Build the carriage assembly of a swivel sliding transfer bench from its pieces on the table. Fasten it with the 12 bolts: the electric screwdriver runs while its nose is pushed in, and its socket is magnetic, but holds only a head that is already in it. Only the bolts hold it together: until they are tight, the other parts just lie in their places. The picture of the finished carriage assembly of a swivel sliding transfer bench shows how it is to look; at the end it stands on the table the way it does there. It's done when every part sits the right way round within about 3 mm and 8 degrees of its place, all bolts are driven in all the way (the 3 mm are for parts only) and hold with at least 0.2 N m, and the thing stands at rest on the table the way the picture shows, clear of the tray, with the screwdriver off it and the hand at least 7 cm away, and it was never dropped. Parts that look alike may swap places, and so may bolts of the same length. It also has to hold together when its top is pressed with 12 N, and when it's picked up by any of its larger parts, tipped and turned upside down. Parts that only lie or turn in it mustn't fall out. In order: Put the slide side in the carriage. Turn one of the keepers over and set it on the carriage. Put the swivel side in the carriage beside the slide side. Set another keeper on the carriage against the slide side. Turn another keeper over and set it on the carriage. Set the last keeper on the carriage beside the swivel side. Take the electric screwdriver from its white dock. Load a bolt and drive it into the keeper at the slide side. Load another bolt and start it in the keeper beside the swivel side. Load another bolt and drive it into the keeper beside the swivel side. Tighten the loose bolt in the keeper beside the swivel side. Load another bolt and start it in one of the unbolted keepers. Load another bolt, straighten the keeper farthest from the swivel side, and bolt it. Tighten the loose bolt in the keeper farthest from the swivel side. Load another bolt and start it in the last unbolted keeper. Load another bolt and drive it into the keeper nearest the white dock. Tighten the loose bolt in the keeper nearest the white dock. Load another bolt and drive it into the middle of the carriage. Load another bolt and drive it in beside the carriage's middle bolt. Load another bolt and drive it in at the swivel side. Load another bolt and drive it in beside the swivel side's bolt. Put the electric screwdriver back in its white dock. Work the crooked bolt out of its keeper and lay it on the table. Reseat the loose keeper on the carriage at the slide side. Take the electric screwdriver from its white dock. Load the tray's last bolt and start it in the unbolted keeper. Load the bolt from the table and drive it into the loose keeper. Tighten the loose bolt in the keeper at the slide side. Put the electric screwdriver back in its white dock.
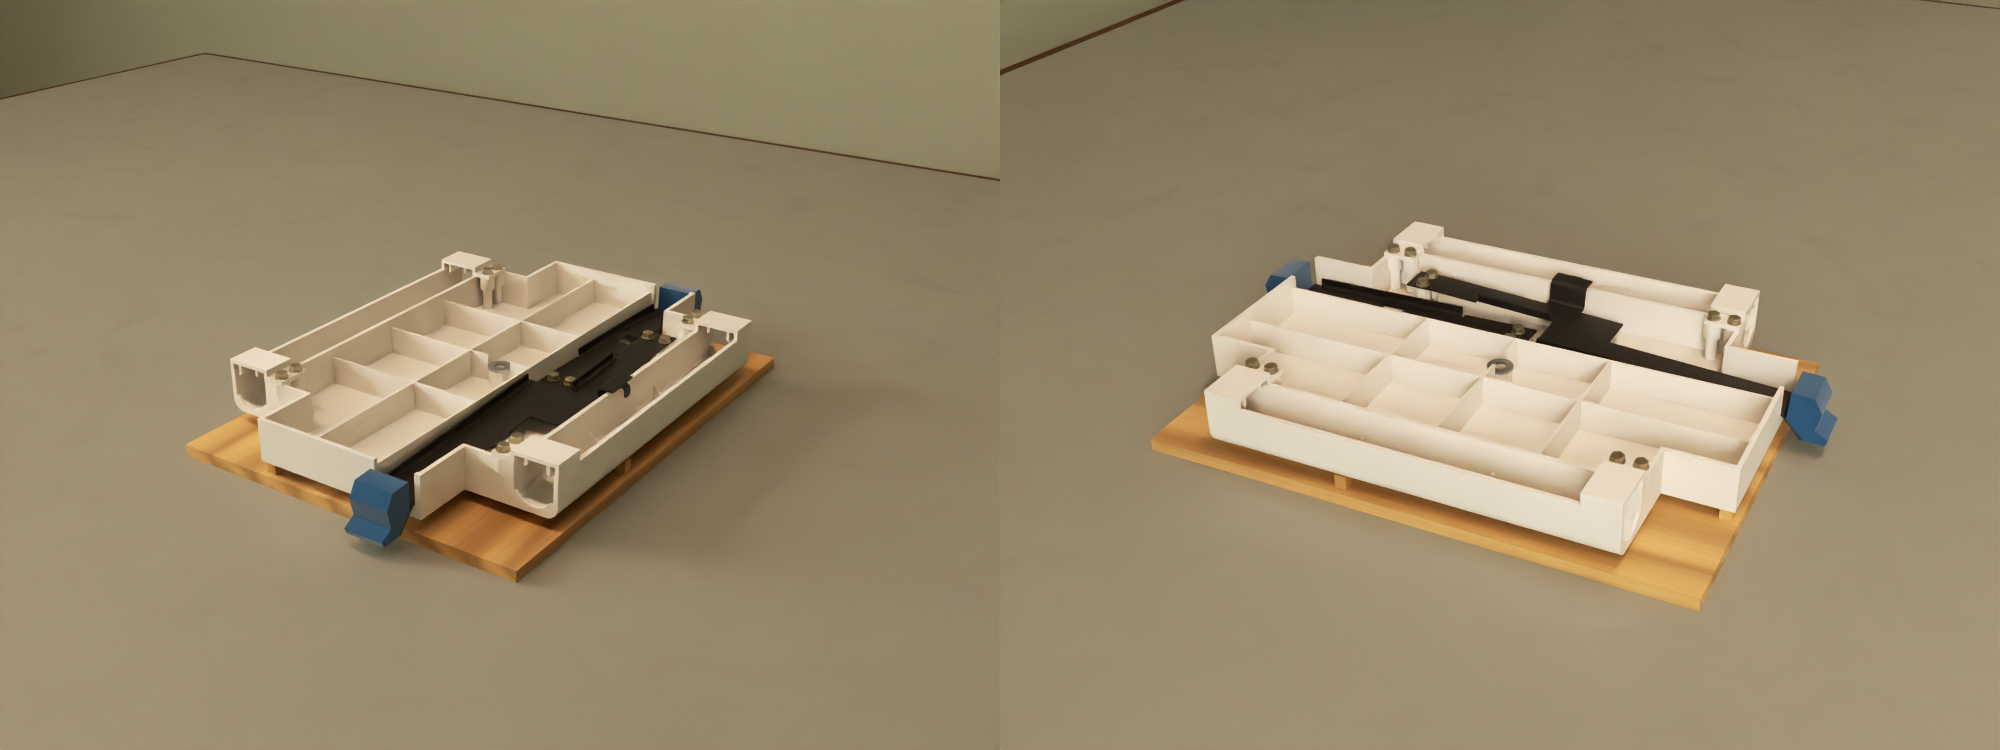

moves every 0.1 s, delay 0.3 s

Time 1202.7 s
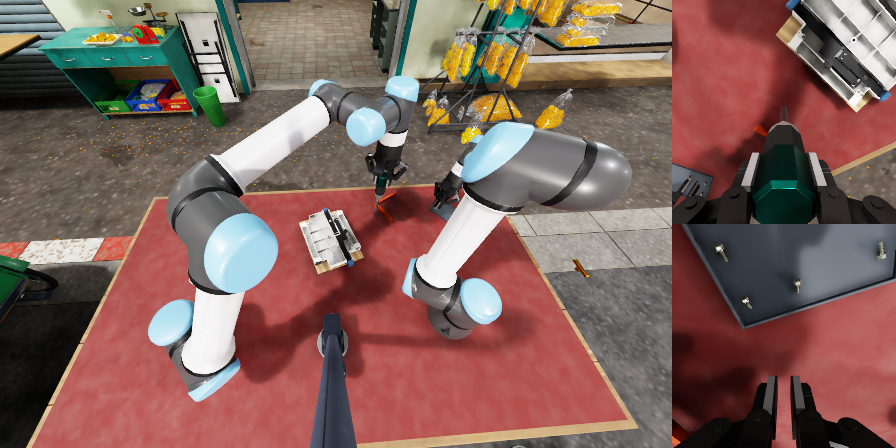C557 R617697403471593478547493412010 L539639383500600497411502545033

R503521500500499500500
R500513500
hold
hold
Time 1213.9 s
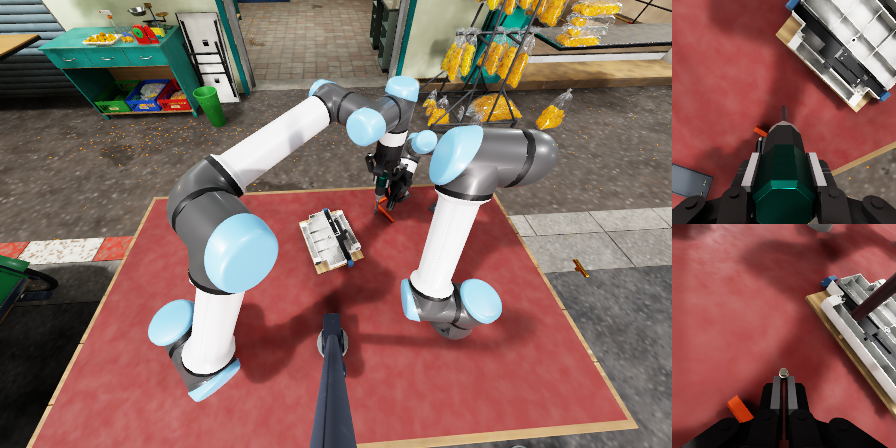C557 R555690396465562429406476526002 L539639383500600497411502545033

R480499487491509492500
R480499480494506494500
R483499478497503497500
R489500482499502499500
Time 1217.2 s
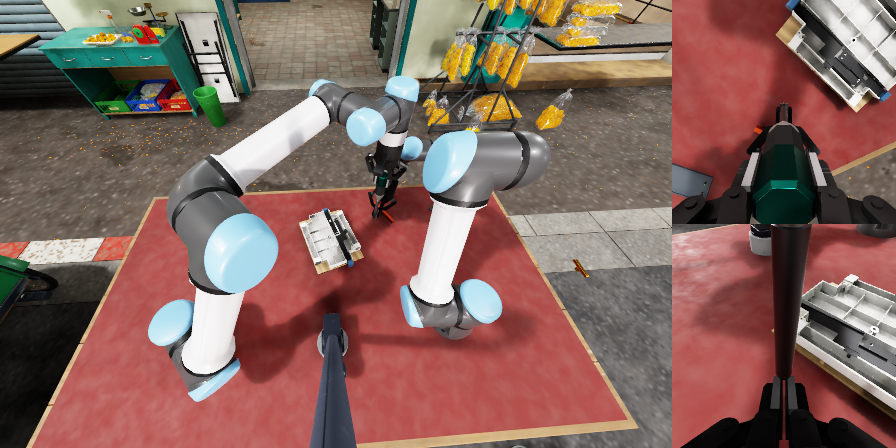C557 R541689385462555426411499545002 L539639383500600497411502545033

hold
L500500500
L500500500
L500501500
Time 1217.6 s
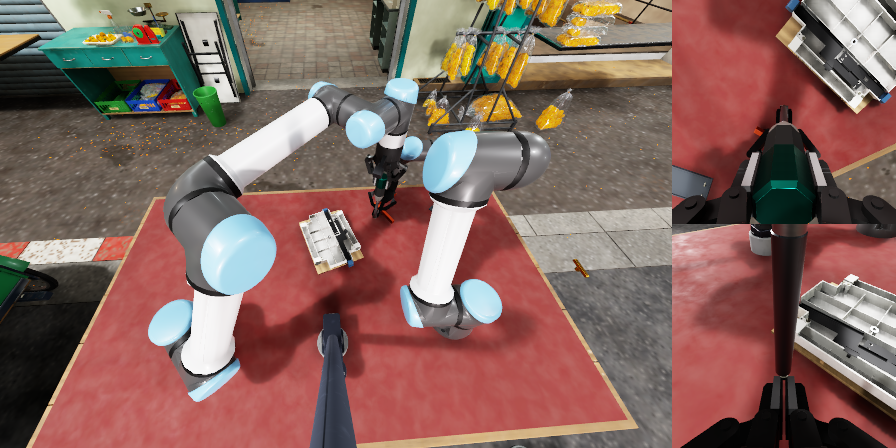C557 R541689385462555426411499545002 L539640382500600497411502545033

hold
hold
L500500500
hold
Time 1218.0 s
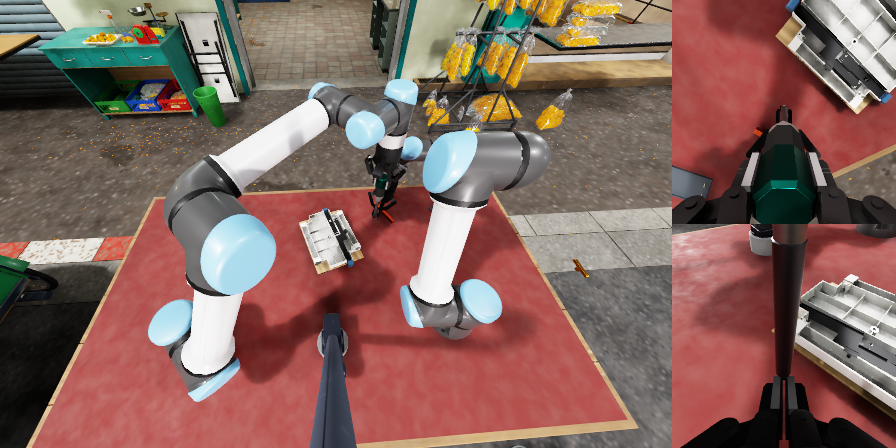C557 R541689385462555426411499545002 L539640382500600497411502545033

L500500500
hold
L500500500500498500500
L500500500500492500500
L500500500500485500500
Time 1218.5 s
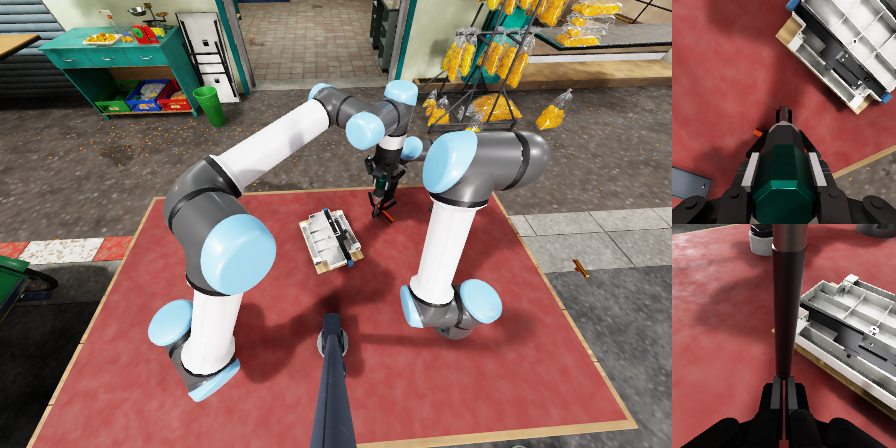C557 R541689385462555426411499545002 L539641382500600497411502545033

L500500500500482500500
L500501500500482500500
L500501500500482500500
L500500500500482500500
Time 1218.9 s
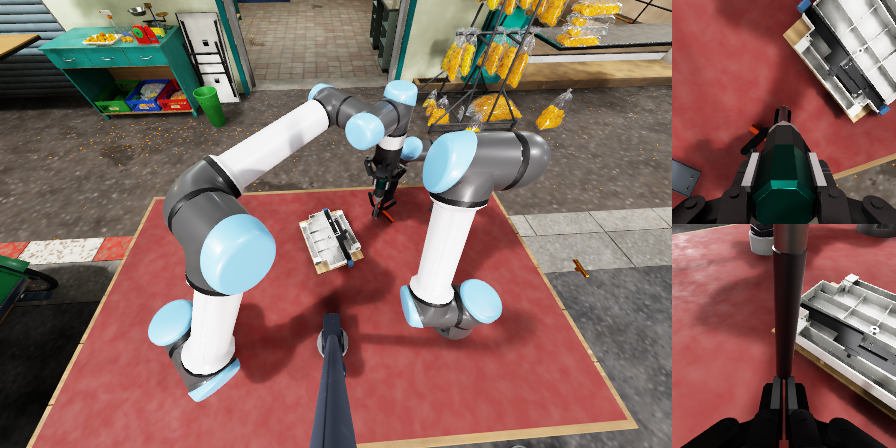C557 R541689385462555426411499545002 L539641382501600497403501524033

L500500500500481500500
L500500500500485499500
L500501500500499499500
L500501500500512500500
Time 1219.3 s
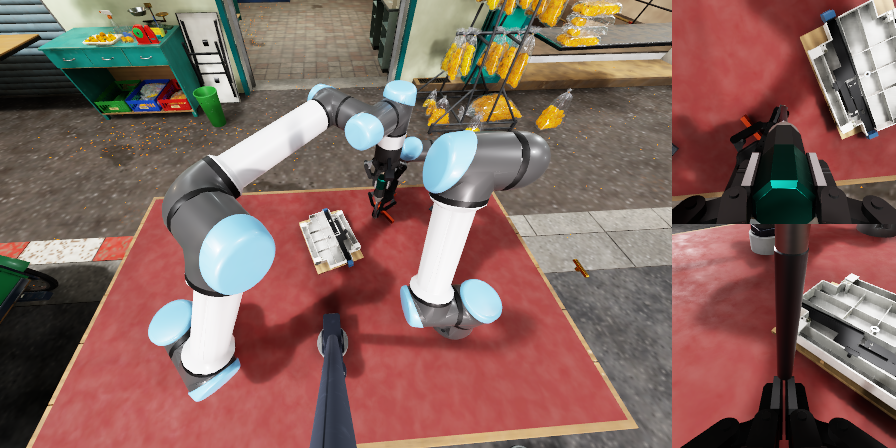C557 R541689385462555426411499545002 L539641382501600497400501499033

L500501500500518500500
L500500500500519500500
L500500500500518500500
L500501500500518500500
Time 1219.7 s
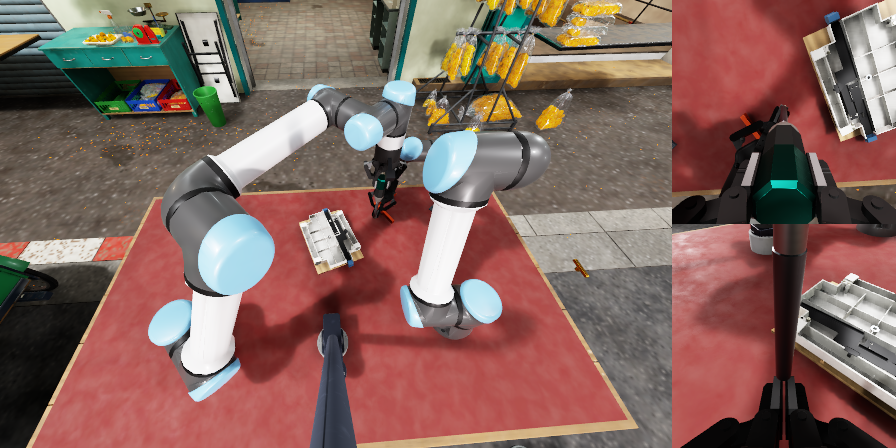C557 R541689385462556426411499545002 L539641382501600497401502510033

L500501500500518500500
L500501500501518500500
L500500500501518500500
L500500500500518500500
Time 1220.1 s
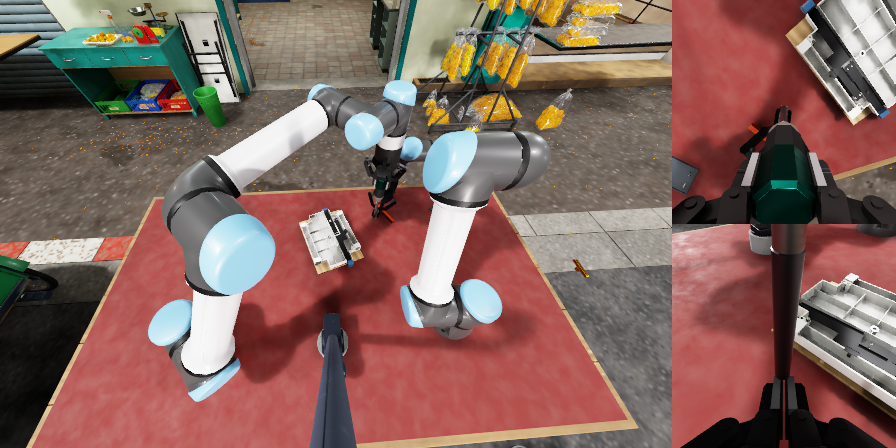C557 R541689385462556426411499545001 L539641382501600496407502537033

L500500500500518500500
L500500500500518500500
L500500500500518501500
L500500500501518501500
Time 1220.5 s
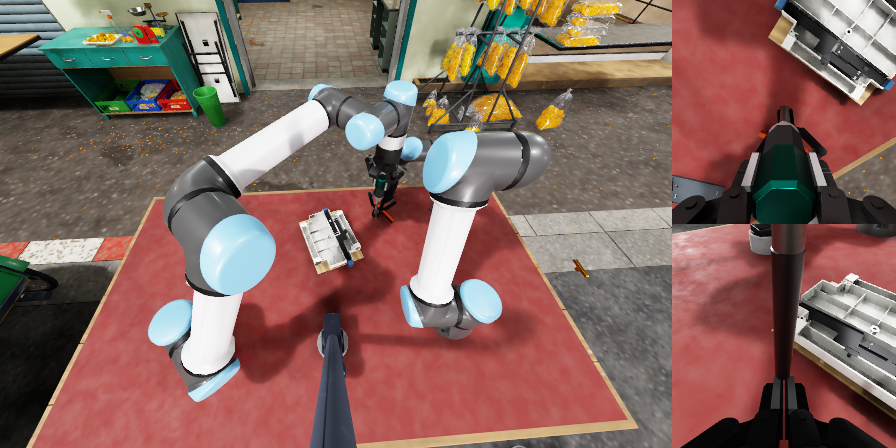C557 R541689385462555426411499545001 L539641382500600497421502561033

L500500500501518500500
L500500500500516500500
L500500500500509500500
hold
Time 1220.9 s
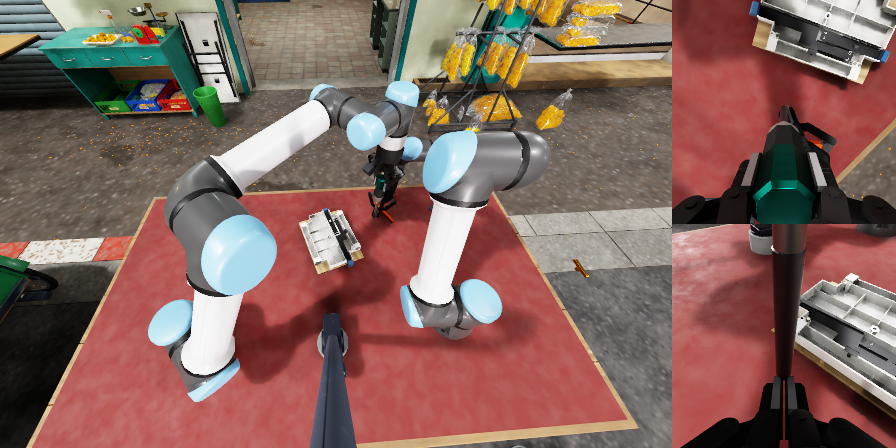C557 R541689385462555426411499545001 L539641382499600498441501581033

L500499500
hold
hold
hold
hold
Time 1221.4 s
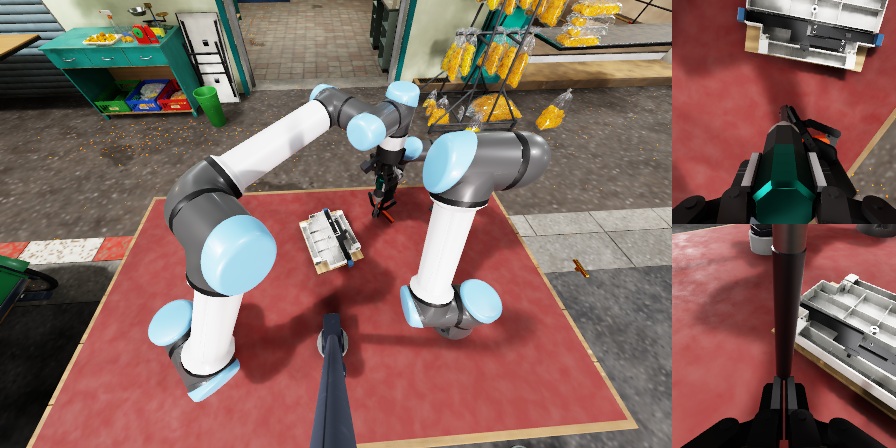C557 R541689385462555426411499545001 L539641382499600498448501585033

hold
L500500500500497500500
L500500500500490500500
L500500500500484500500
L500499500500482500500
L500499500500481500500
L500500500500482500500
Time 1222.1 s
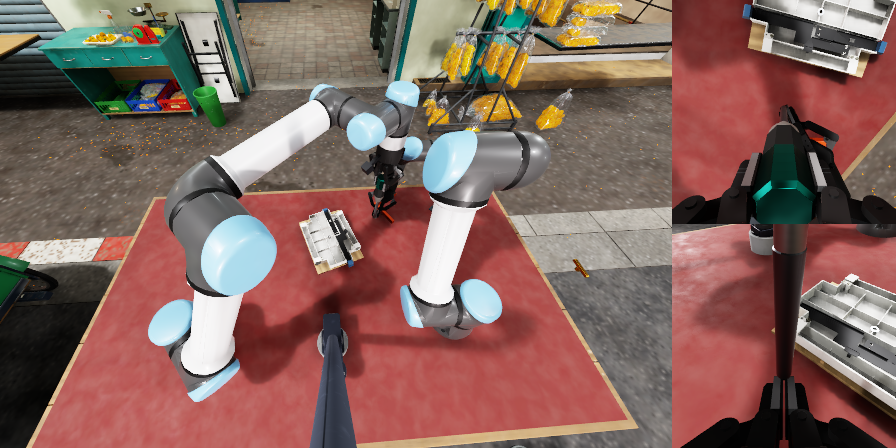C557 R541689385462555426411499545001 L539641382499600498437501577033

L500500500500482500500
L500500500500482500500
L500500500500482500500
L500500500500482499500
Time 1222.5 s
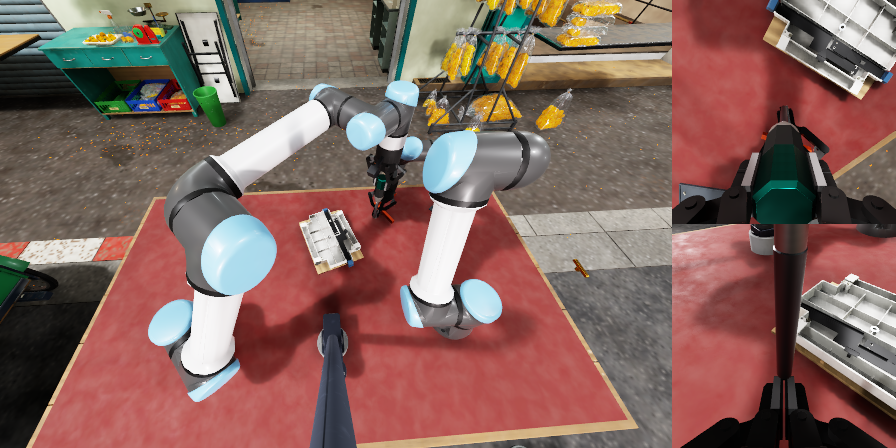C557 R541689385462555426411499545001 L539641382500600497418501557033

L500500500500482499500
L500500500500482500500
L500500501500482500500
L500500500500482499500
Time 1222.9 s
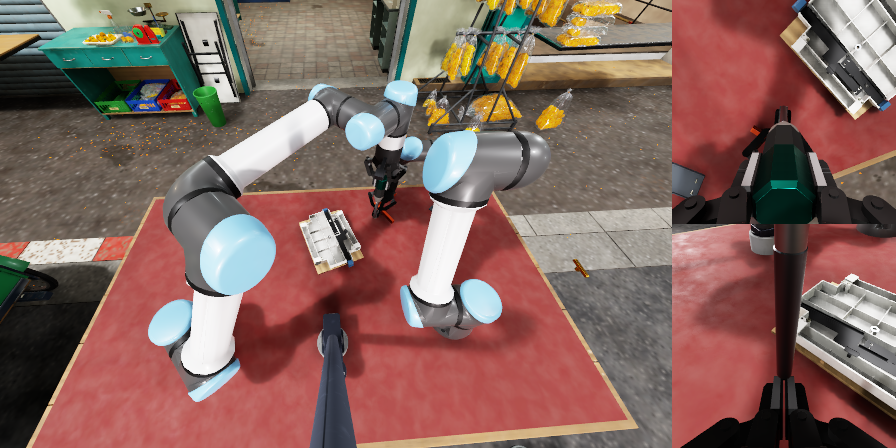C557 R541689385462555426411499545001 L539641382501600497405502532033

L500501500501482499500
L500500500501482500500
L500500501500485500500
hold
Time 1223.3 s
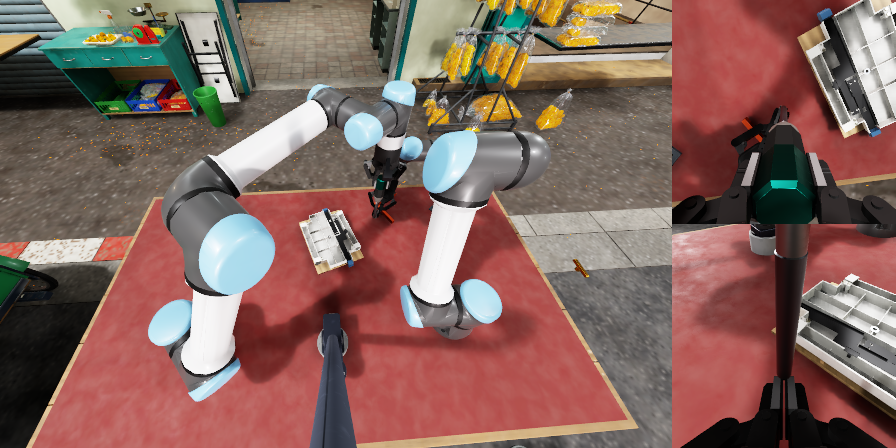C557 R541689385462555426411499545001 L539642382501600497400502504033

L500500500501498500500
hold
hold
hold
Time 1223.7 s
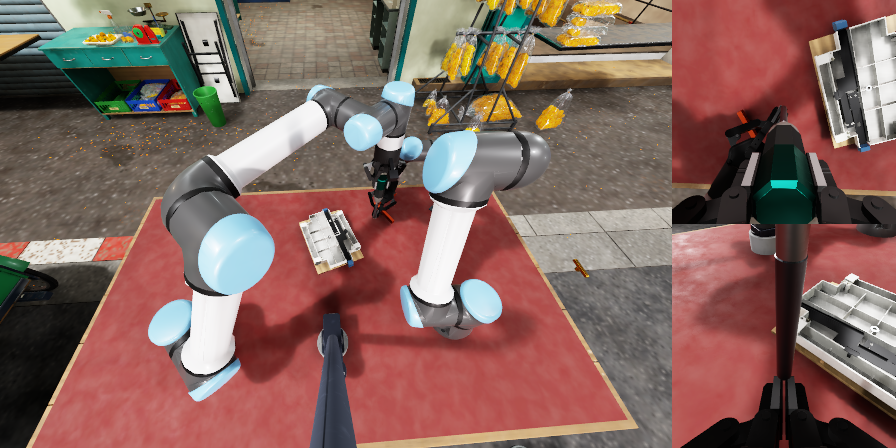C557 R541689385462555426411499545002 L539642382502600496400501490033

hold
hold
hold
L500499500
R500500500500500500514
R500500500500500500506 L500498500
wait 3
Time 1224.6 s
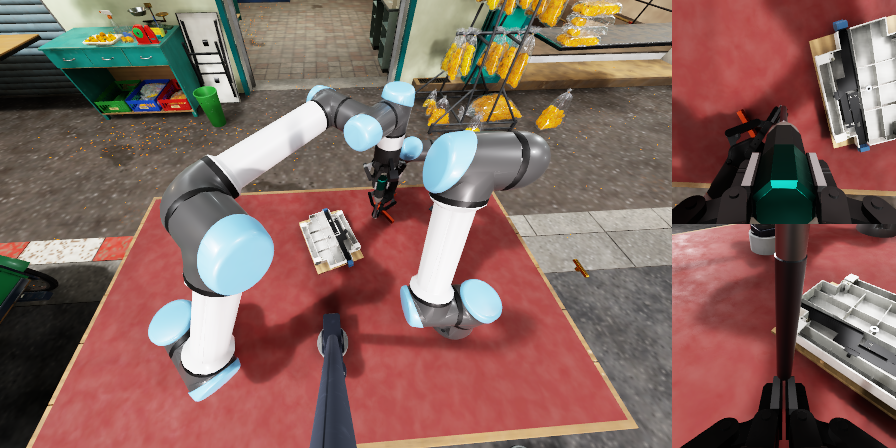C557 R541689385462555426411499545021 L539642382502600497400501490033

L500495499
L499490497
R502500504 L495487491
R504500508 L492488485
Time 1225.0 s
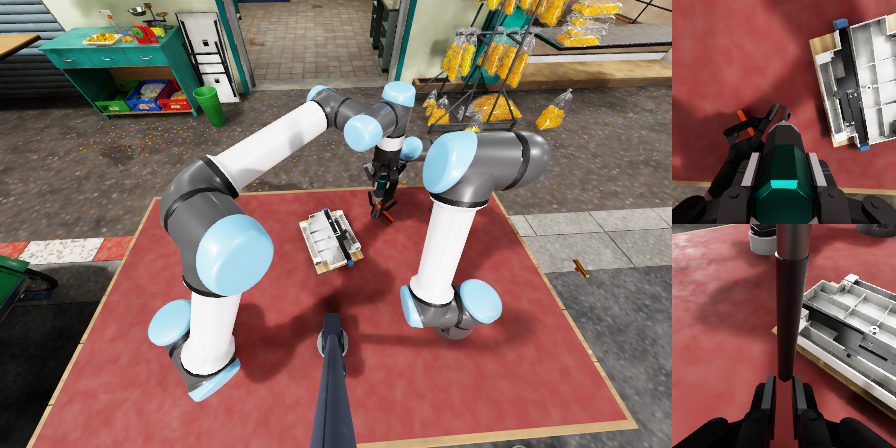C557 R541689385462555426411499545012 L539641382502600497400501490033

R504500507 L494492488
L498497496
hold
hold
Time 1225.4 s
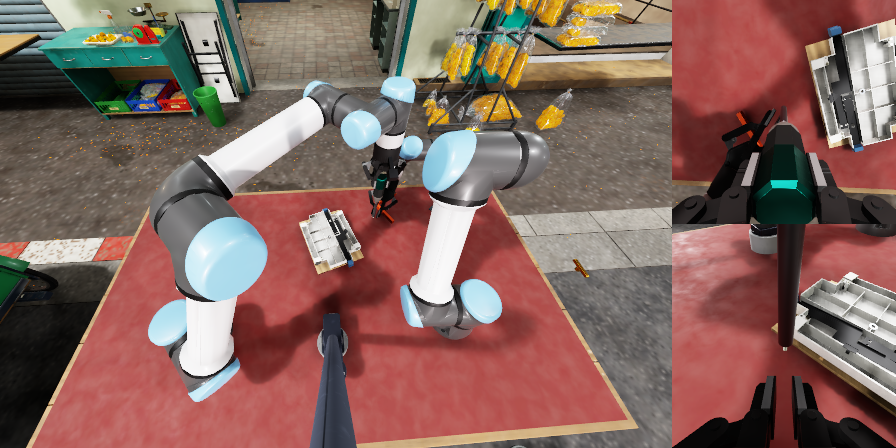C557 R542689387462555426411499545012 L536636377502600498400502491033

hold
hold
hold
hold
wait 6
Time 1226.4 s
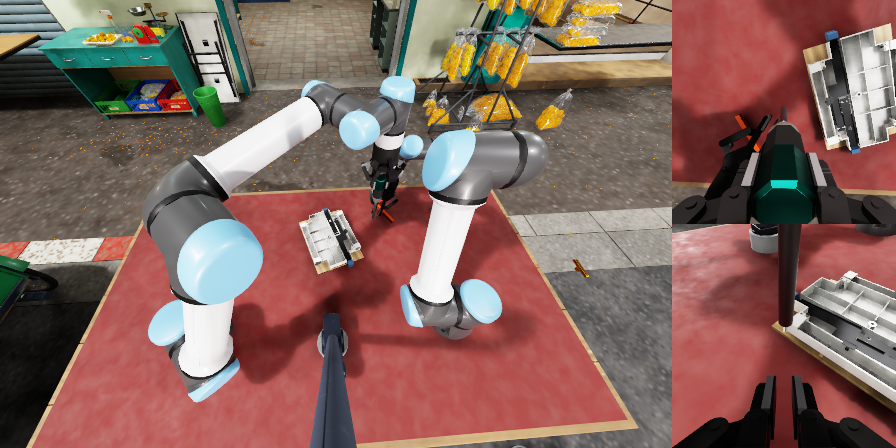C557 R542689387462555426411499545012 L536637377502600497400501490033

hold
hold
hold
hold
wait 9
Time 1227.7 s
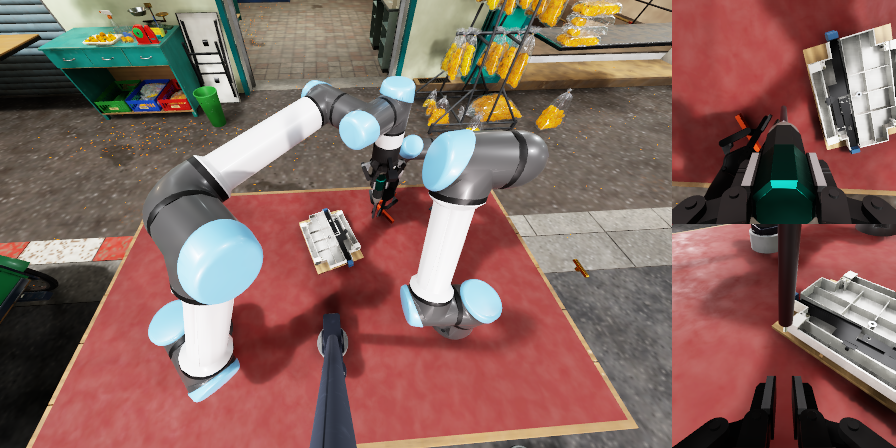C557 R542689387462555426411499545012 L536637377502600497400501490033

hold
hold
hold
hold
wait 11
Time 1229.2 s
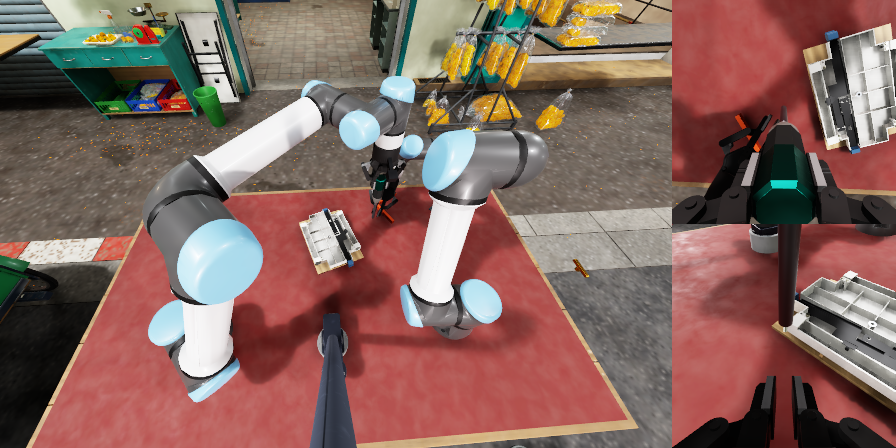C557 R542689387462555426411499545012 L536637377502600497400501490033

hold
hold
hold
hold
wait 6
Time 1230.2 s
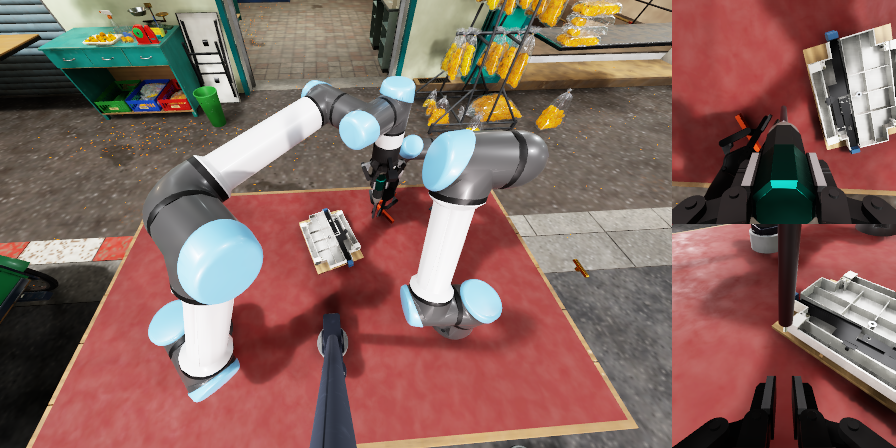C557 R542689387462555426411499545012 L536637377502600497400501490033

hold
hold
hold
hold
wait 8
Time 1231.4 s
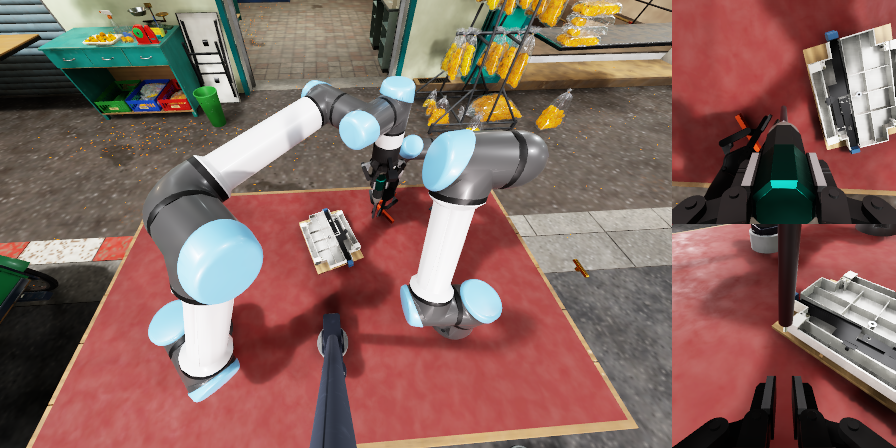C557 R542689387462555426411499545012 L536637377502600497400501490033

hold
hold
hold
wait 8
R502500503 L497500500500502500500
